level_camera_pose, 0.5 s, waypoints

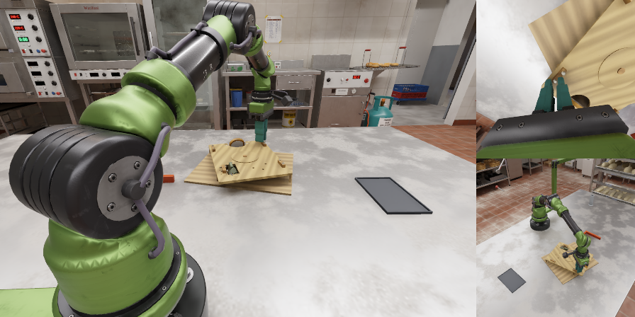R 74 256 712, 0 100 0, -47 0 -88, 11. Camera 314, -1 43 90, 100 1 0
R519564428500600500453500412011

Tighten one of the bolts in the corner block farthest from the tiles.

R518564427500600500529500404011
